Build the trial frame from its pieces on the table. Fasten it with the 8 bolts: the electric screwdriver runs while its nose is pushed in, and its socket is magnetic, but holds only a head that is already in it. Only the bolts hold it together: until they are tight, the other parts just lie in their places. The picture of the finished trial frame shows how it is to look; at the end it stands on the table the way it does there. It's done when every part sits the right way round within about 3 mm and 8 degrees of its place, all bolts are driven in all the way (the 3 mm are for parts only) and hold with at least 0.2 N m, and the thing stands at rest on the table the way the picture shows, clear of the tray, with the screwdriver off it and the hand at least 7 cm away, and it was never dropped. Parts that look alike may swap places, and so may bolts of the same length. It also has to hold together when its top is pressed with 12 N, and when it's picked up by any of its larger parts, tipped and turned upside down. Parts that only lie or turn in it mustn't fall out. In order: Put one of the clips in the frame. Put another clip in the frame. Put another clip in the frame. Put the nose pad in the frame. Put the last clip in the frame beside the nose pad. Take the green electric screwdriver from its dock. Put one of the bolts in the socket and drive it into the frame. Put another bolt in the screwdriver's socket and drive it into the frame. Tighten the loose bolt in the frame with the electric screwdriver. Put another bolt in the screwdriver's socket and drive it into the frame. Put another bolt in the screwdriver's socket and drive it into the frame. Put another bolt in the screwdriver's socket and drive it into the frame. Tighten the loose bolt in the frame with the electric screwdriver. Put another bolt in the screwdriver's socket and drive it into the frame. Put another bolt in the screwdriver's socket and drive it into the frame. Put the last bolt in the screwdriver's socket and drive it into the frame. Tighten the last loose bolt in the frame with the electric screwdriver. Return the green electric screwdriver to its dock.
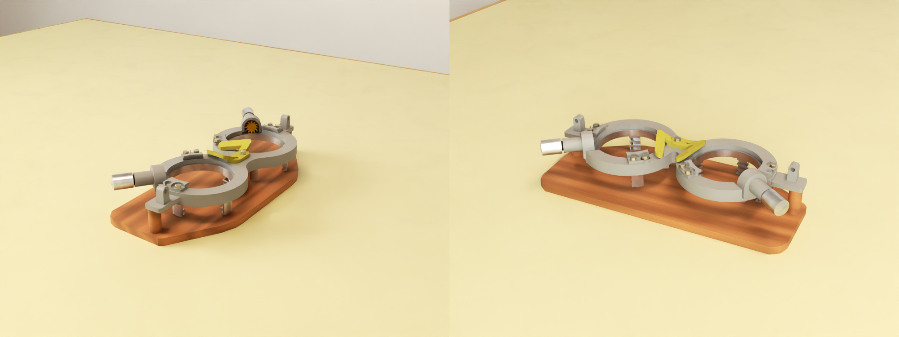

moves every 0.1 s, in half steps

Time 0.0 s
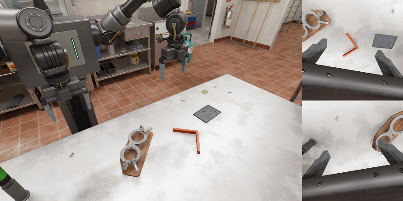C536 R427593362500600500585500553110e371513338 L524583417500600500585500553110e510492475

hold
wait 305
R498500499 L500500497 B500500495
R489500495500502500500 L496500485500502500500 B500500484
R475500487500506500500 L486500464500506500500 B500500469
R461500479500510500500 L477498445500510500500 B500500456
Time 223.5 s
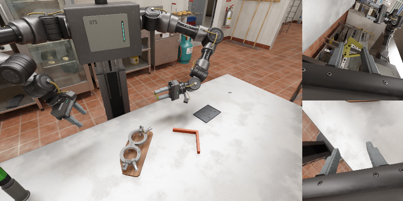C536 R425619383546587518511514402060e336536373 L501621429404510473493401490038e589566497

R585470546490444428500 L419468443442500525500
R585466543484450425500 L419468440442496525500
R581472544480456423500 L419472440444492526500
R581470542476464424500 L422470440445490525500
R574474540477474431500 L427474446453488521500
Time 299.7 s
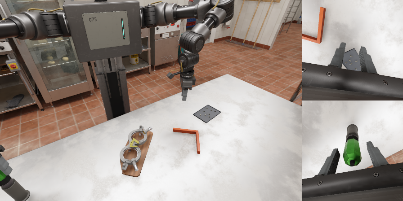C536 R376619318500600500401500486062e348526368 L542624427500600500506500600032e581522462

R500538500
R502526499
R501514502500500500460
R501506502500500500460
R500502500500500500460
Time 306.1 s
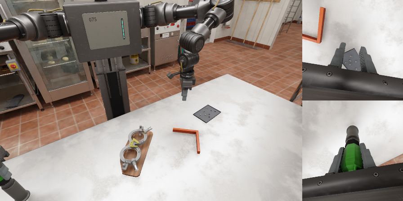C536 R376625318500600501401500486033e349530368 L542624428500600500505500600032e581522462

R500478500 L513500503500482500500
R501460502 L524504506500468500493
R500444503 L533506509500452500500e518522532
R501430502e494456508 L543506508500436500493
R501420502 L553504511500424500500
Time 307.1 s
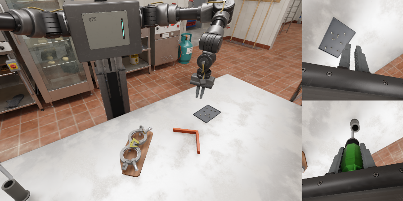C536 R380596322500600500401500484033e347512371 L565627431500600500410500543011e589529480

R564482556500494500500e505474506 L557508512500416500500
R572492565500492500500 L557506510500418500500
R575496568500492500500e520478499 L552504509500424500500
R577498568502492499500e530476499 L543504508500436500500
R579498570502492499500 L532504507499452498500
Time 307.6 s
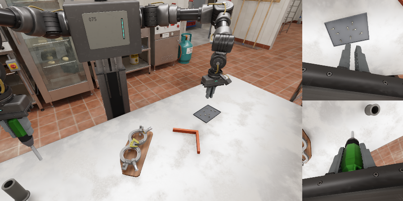C536 R400593339500600499403500477033e351506372 L579628434499600500404499472011e591532487

R580500568500490500500 L522502505500468497500
R579500567500490500500 L514500504500482500500
R579500567502492499500e555488491 L506500501500492500500
R579498567502492499500
R579498567500492500500
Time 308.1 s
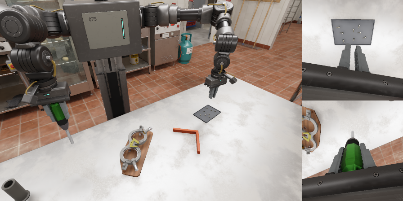C536 R419594355500600499405500470033e365503370 L583629434500600500410500456011e591532488

R580500568500492500500
R578500568500492500500
R575500568500490500500e576492504
R576500569502490499500
R577498571502492499500
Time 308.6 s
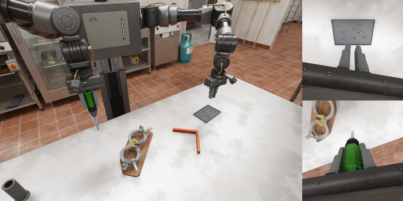C536 R442594376500600499408500461033e386502370 L583629435500600500410500457011e591533488

R576500569500492500500
R576504567500492500500e589498520
R578504565500492500500
R578502568499492498500
R577502571499492498500
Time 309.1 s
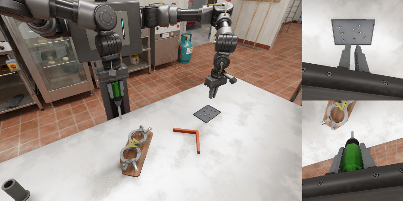C536 R464596394500600499411499455033e411503375 L583629435500600500410500457011e591533488

R576500569500492500500
R573500566502492499500e581500544
R570498562502492499500
R557498549500492500500
R542498538
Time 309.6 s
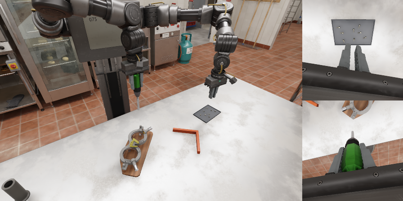C536 R483596411499600499415499448033e432503387 L583629435500600500410500457011e591532488

R527498527499496498500
R514498514
R507498505
hold
hold
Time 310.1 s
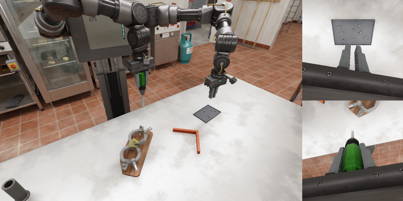C536 R487596415500600499415499447033e436504390 L583629435500600500410500457011e591532488

hold
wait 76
L498500501500502500500
L496506501502506499500
L492514499504514499500
L485526497507528499500
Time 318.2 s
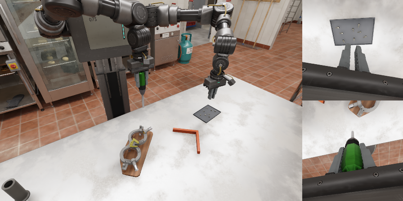C536 R487596415500600499415499447033e436504390 L581631435500600502407501464011e591533487

L477536498512542498500
L473546496514554498500
L469554494517562499500e476518427
L469556497517560502500
L473552496515552503500
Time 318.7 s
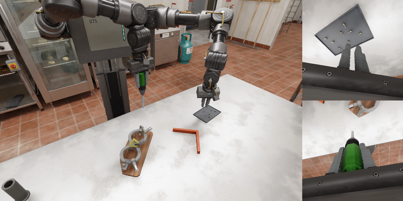C536 R487596415500600499415499447033e436505390 L575643434504599514401503511011e586538470

L480542498513538503500e480532457
Re502494499 L487532500508526501500
R498496501 L493520501504514502500e492522491
L497510500
hold
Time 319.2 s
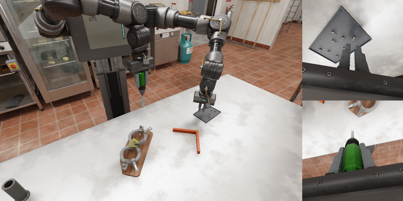C536 R487596415500600499415499447033e436503390 L572651433506598520405499532011e582545463

hold
hold
hold
hold
L500500500
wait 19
L500504500
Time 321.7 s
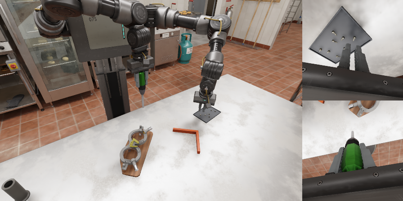C536 R487596415500600499415499447033e436503390 L572651433506598520405500532011e582545464

L500508500
L500516500
L500522500
L500522500
L499518498
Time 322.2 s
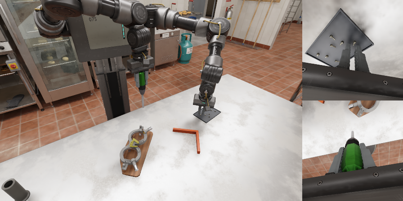C536 R487596415500600499415499447033e436503390 L572657433506598520405499532011e582548463

L499512498
L498506501
hold
hold
L500502500500500500489
hold
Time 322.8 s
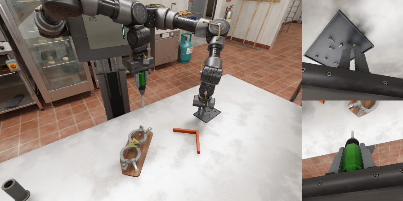C536 R487596415500600499415499447033e436503390 L572658433506598520405500532011e581549462

hold
hold
hold
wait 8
L498498501
L498494501
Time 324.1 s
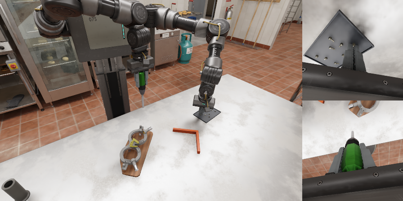C536 R487596415500600499415499447033e436503390 L572658433506598520405500532002e581549462

L494488499498502501500
L485482497494502505500
L466478494489504512500
L447474489483508520500
L425478485475514529500
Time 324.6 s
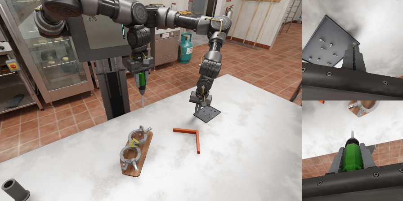C536 R487596415500600499415499447033e436503390 L563652431496600509407493537002e584546468

L405482483467516535500
L392484480461516538500
L384484479455518537500
L384484479454518536500e513528559
L384482479453516537500
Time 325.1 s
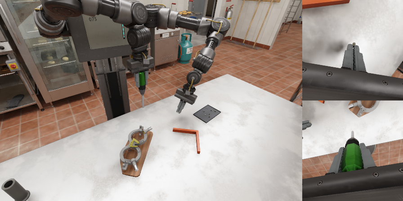C536 R487596415500600499415499447033e436503390 L533648426463590476420482557002e589551483

L388480478451514535500
L387478480449514532500
L388478481447512531500e490560526
L392478480448510528500
L404478478452506524500
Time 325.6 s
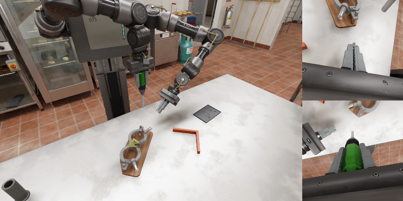C536 R487596415500600499415499447033e436504390 L504642420438558447431492572002e588565491

L411478478460504520500
L428484479470504514500
L445490481481502508500
L465492483491500505500
L480494488497500503500
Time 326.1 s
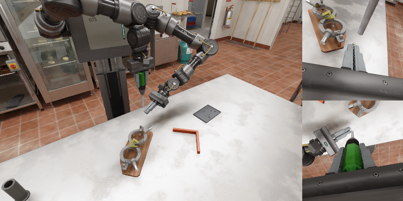C536 R487596415500600499415499447033e436504390 L489639415432541439433500574002e582578488

L489498493
hold
hold
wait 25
R500500500
R500504500
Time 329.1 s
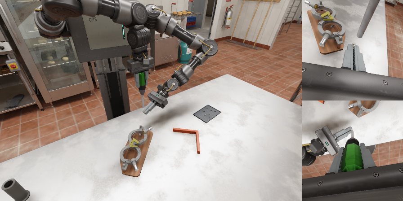C536 R487596415500600499415499447033e436504390 L488639414432541439433500574002e581579487

R502508499
R505514496
R505516496
R502514499
R499510498 L500498500
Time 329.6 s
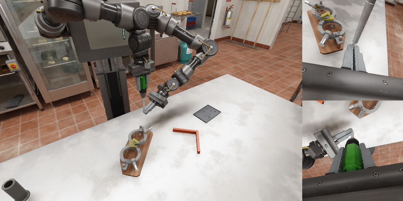C536 R488601414500600499416499446033e437507390 L488639414432541439433500574002e581579487

hold
R500500500
hold
hold
R498498501
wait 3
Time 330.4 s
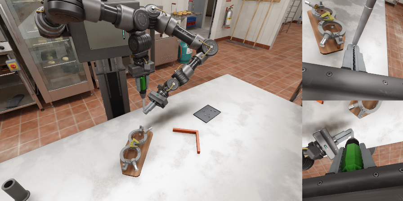C536 R488601414500600499415499447033e438507390 L488638414432541439433500574002e581579487

hold
R499500498
R499502498500496500500
R499502498500484500500
R500500500500464500500
R500500500500434500500
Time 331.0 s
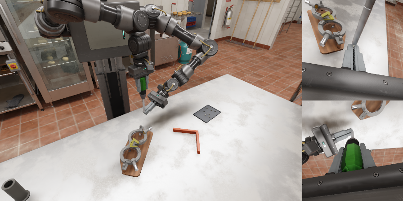C536 R488602414500600499428500430033e437507390 L488639414432541439433500574002e581579487

R500500500500410500500
R500500500500402500500e500476510
R500498500500400500500
R497498500499398498500
R497498500500398497500
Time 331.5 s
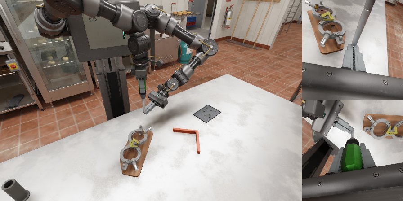C536 R488602414501600499513499401033e438502392 L488638414432541439433500574001e581579487

R499498498500402500500e500476516
R502498499500410500500
R500496500500428500500
R500494500499450498500
R500496500499474498500
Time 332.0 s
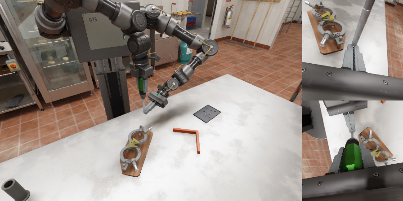C536 R488602414501600500571499430033e438497395 L488638414432540439433500574001e581579487

R500498500500492500500
R500498500
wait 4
R500494500
hold
hold
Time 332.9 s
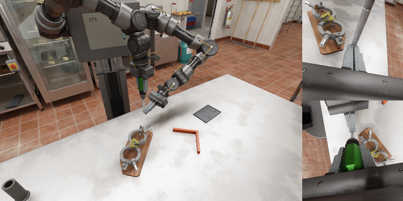C536 R488602414501600500572500431033e438497396 L488638414432540439433500574001e581579487

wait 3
L498502501500500500515
L498502501500500500511
hold
hold
R497498500
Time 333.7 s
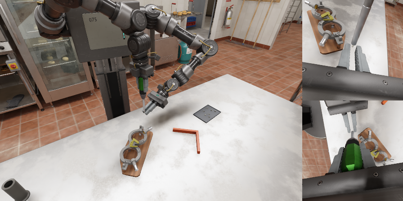C536 R488602414501600500572499431033e438497396 L488639414432540439433500574012e581579487

L500502500
L501504502
R498494501 L504510505
R500490503 L506516508
R500484503 L508518509
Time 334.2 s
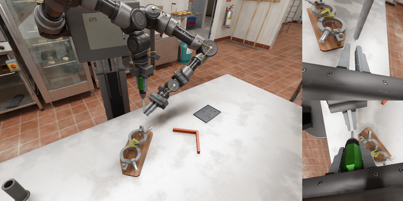C536 R488600414501600500572499431033e437496396 L489641415432540439433499574012e581580488

R498480501 L508516506
R500482500 L507512505e500498497
R500488500 L503508503
R500492500
L500502500
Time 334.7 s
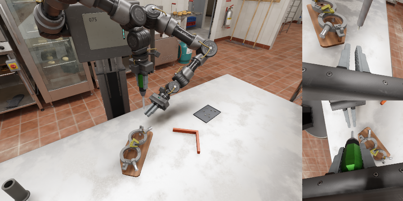C536 R488597414501600500572499431033e437494396 L490644416432540439433500574012e581580488

L500500500
hold
hold
hold
hold
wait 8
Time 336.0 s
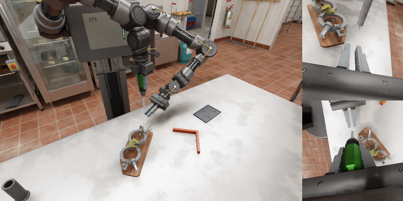C536 R488597414501600500572499431033e437494396 L490644416432540439433500574012e581580488

hold
hold
hold
hold
hold
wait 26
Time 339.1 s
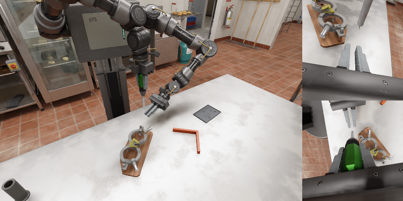C536 R488597414501600500572499431033e437494396 L490644416432540439433500574012e581580488

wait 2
R497498497 L501500502
R498500488500504500500 L504500505
R498502478500510500500 L507500502502500499500
R498504460500518500500 L509498495502498496500
R497506440500526500500 L512496483503496495488
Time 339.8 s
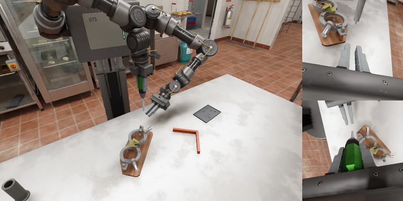C536 R488598409501600500567499426033e435495394 L492644416433542439432500574012e581579489

R493506420500534500500 L510494465508494494500
R490508407500538500500 L506492445512492490500
R489508400500542500500 L501492426515490487500
R488508395500544500500 L495490413514488486500
R491508396498542501500 L494490411514488486500
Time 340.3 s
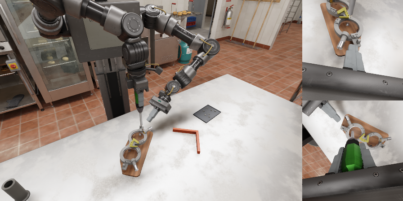C536 R486601384501600501535500406033e429502386 L493642400442554439427499568000e579576476

R493512401498540501500 L493494417513488487500
R496518417498534501500 L492500428511490488500
R496520433497528500500 L488506442508492491500e468488436
R499520454499520498500 L487510459505496496500
R498516473499512498500e501530492 L488512473502498499500
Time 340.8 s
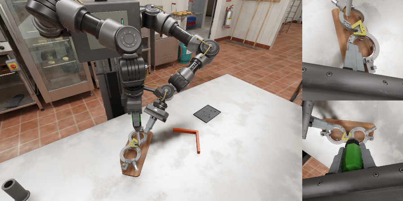C536 R484606362500600500506500400033e429510382 L491643381452564440421500562000e571572458

R498512491 L490510485
R500508500 L495504491
hold
hold
hold
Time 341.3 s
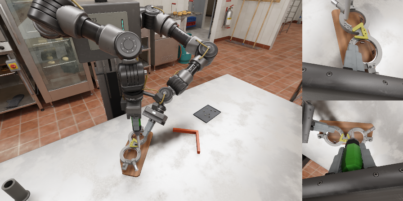C536 R484609361500600500504500400033e429514381 L489644379453564440421500561000e569574456

hold
hold
hold
hold
hold
hold
hold
hold
R498498501
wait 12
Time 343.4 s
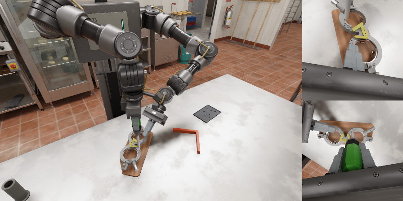C536 R484609361500600500505500400033e429514381 L490644379453564440421500561000e569574456

hold
hold
hold
hold
hold
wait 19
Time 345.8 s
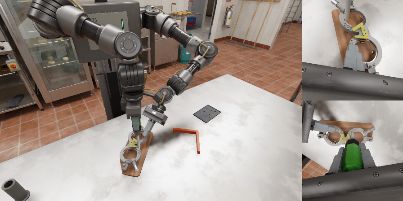C536 R484609361500600500505500400033e429514381 L490644379453564440421500561000e569574456

hold
hold
hold
hold
hold
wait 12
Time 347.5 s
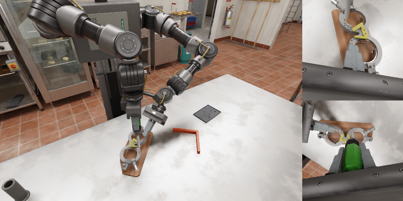C536 R484609361500600500505500400033e429514381 L490644379453564440421500561000e569574456

hold
hold
hold
hold
hold
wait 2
